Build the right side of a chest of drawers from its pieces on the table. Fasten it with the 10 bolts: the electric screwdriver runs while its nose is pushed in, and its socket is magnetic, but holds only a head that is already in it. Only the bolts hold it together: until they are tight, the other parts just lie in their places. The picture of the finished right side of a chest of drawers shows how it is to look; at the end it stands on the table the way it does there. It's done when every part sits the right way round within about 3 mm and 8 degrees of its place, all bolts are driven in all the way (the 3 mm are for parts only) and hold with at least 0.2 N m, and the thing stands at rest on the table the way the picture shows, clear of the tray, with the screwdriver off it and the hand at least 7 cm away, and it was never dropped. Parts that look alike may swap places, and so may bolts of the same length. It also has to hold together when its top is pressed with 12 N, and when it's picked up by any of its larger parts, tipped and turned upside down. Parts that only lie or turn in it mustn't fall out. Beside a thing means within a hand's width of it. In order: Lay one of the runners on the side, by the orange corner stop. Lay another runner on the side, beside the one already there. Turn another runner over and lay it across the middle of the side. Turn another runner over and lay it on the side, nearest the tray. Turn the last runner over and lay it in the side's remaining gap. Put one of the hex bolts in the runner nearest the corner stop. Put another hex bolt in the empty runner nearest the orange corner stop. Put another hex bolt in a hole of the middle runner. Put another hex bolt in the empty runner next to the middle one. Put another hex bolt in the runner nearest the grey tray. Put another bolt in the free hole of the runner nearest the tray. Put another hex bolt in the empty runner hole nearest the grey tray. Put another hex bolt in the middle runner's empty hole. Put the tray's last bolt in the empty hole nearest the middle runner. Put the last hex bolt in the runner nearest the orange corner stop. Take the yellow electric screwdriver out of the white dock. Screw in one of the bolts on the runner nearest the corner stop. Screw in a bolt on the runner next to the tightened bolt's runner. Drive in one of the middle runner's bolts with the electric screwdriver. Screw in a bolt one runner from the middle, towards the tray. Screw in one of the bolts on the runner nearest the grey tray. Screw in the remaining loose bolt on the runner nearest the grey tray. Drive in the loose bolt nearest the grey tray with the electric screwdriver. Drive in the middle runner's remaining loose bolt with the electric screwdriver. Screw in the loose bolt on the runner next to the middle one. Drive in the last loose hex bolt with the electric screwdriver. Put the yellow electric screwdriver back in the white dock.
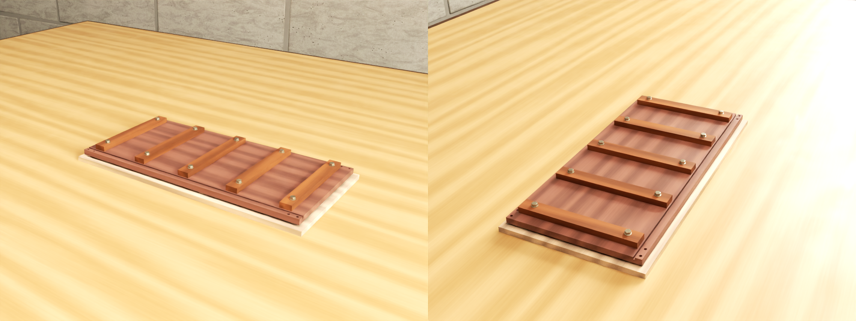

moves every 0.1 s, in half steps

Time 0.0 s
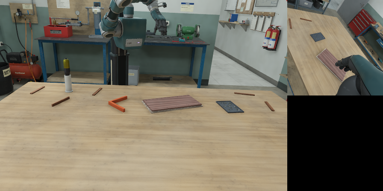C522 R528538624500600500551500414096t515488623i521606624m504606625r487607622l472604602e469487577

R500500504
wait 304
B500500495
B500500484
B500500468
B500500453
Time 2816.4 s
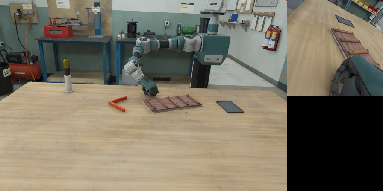C522 R516630568512599512592494461000t517536606i518558608m507543574r490540566l479540559e502563645

R502508502
R502498502
Rt500499501
hold
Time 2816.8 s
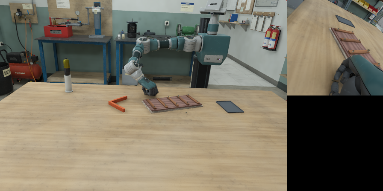C522 R516630568512599512592494461000t517536606i518558608m507543574r490540566l479540559e502563645

hold
Rt500500501
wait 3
R502500502t500501501i500498500
Rt500504500i500495500
hold
Rt500504500i500495500
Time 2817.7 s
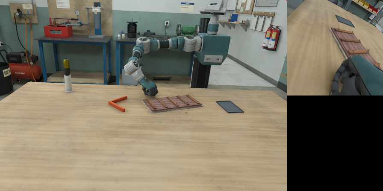C522 R515630568512599512592494461000t517539606i519554608m507543574r490540566l479540559e502563645

Rt500503500i500497500
Rt500500499i500498499r500500499
Rt501501498m500500498r500500497l500500498
Rt501502498i501497498m500500497
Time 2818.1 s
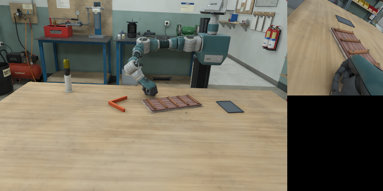C522 R516630568512599512592494461000t517540606i519553608m507543574r490540565l479540559e502563645

R502500502m500500497r500500497l500500497
Rm500500497r500501498
Rr500501498l500500498
Rm500501498
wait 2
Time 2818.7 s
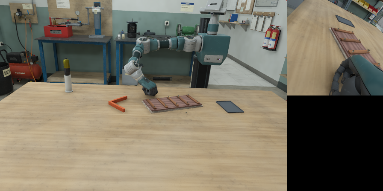C522 R516630568512599512592494461000t518540606i519552608m507544569r490541561l478540555e502563645

hold
Rr500500499
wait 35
Rt501502500i500498500
Rt500501500i500499500
Rt500499500i500501500
Rt500498500i500502500
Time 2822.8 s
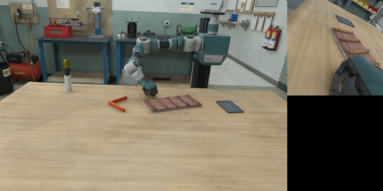C522 R516630568512599512592494461000t518539606i519552608m507544569r490541561l478540555e502563645

Rt500497500i500503500
Rt500496500i500503500
hold
Rt500497501
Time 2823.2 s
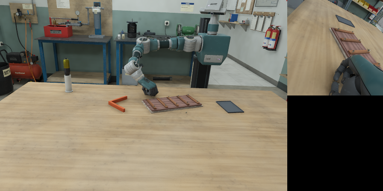C522 R516630568512599512592494461000t518537605i519556608m507544569r490541561l478540555e502563645

R502496500t500497501
R500488496
R497480492
R495478488t500501500i499502500m500500502r500500502l500500502
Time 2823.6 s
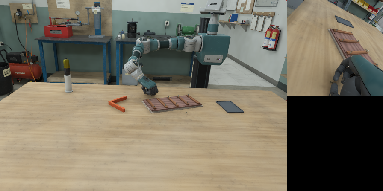C522 R515628567512599512592494461001t517534606i519556608m507544569r490541561l478540555e502563644

R495480488t500502500m500500504l500499502
R499488492m500500504l500499503
R502494498m499500503r500500502l500500502
Rr500500502l501500502
Rm500500502r500500502
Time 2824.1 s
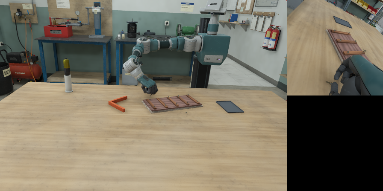C522 R514626565512599512592494461000t518536606i518558608m506544573r490541563l478539558e502564642

Rm500500501r500500502
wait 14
R502498502500498500500
R502500504
R502502506498496500500
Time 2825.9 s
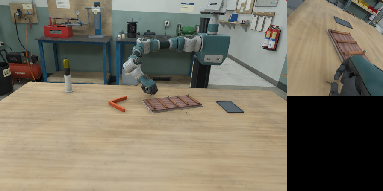C522 R514626565512599512592494462000t518536606i518558608m506544574r490541565l479539559e502564642

R503502508498496500500
R502502506500496500500
R504502506500496502500
R504504506500496502500
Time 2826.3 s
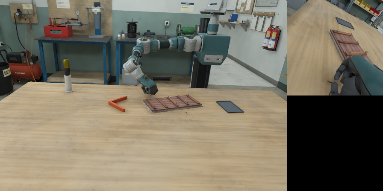C522 R515627566511599512593494465000t518536606i518558608m506544574r490541565l479539559e502564642

R504504506500496500500
R504506506500496500500
R504508504
R502508504
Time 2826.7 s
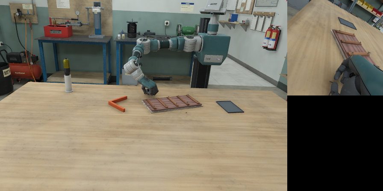C522 R515629567511599512594494467000t518536606i518558608m506544574r490541565l479539559e502564642

R500508502
R500508500
R502508500
R502506502
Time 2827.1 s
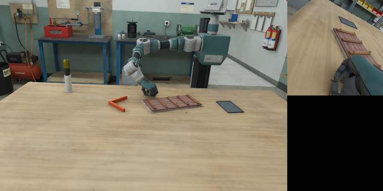C522 R515630567511599512594494467000t518536606i518558608m506544574r490541565l479539559e503564642

R502498502
hold
Rt500499502
hold
hold
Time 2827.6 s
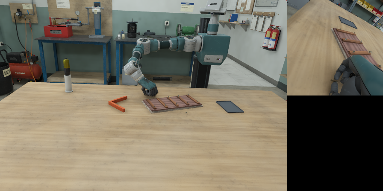C522 R515630567511599512594494467000t518536607i518558608m506544574r490541565l479539559e503564642

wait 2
R502500504
Rt500503500i500495500
Rt500504500
Rt500504500i500495500
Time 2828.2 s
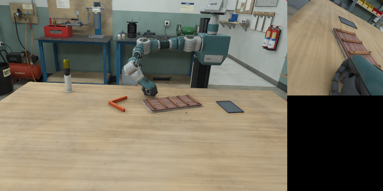C522 R515630567510599512594494467000t517539606i519555608m506544574r490541565l479539559e502564642

Rt500503500i501496499
Rt500499500i500499499
Rt500501499i500498498m500500498r500500499l500501499
Rm500500497r500500497l500500498
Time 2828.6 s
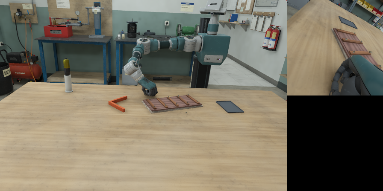C522 R515630567511599512594494467000t517539606i519553607m506544573r490541565l479539559e502564642

Ri500497499m500500497l500500497
Ri500498500m500500497r500500497l500500497
Rm500500497
Rt500502499r500501498l500501499
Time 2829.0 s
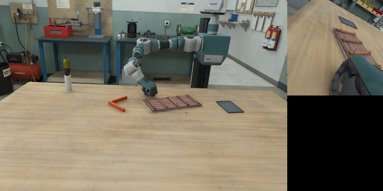C522 R515630567511599512594494467000t517539606i519552608m506544569r490541561l478539555e502564642

hold
hold
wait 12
Rt501502499
hold
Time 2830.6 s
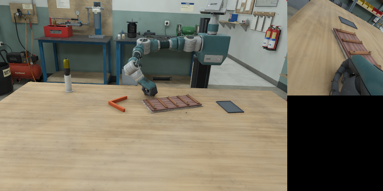C522 R515630567511599512594494467000t518540606i519553608m506544568r490541561l478540555e502564642

hold
hold
hold
hold
hold
hold
hold
hold
hold
hold
hold
hold
hold
Rt500502499
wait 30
Rt500501499
R502498500i500499500
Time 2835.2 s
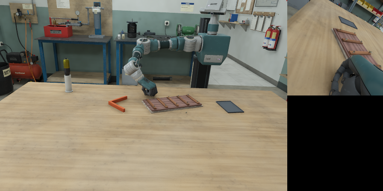C522 R515630567511599512594494467000t518539606i519552608m506544568r490541561l478540555e502564642

R502490500498498500500m500500501r500500501
R504472498494498502500l501500501
R508452493486496505500t500501500m500500502
R515438487471490510500i500500499r500499501
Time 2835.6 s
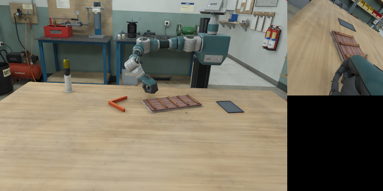C522 R516624565508599506595494469000t518539606i519553608m506544570r490541562l479540556e502563644

R521436479457486515500l500500501
R522446474449484517500m500500501r500499501
R520458471447484516500i500499500
R520470471447484514500
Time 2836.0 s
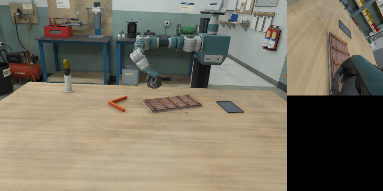C522 R519615559499597476598496480000t518540606i519553608m506544571r491540563l479540557e501560652

R520478471445484512500m500500501
R520486471445484510500r499500501
R518492469442484508500
R518500467442484506500
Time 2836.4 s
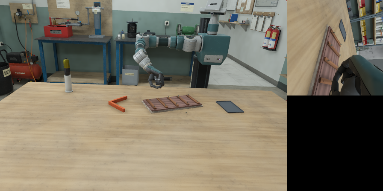C522 R523611550498578437600498494000t518540606i519553608m507543571r490540563l479540557e501558658

R518510467444484506500
R516522469446486504500
R514532473450488503500
R509540481464492502500l500499501
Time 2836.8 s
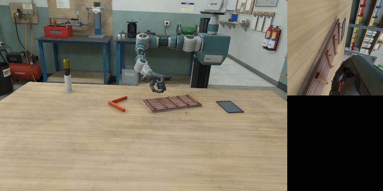C522 R526615543503552415600500503000t518540606i519553608m507543571r490540564l479540557e501559658

R507536489478494501500
R504520496
hold
hold
hold
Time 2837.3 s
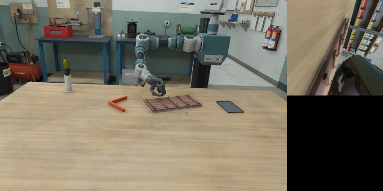C522 R526619542505547412600500505000t518540606i519553608m507543571r490540564l478539558e501560656

hold
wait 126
R502500502
R502502504
R502506506
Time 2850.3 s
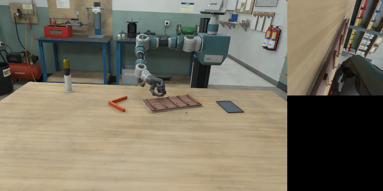C522 R526619542505547412600500505000t518540606i519553608m507543571r490540564l478539558e501560656

R502508506
R502508504
R502506502
R500504502
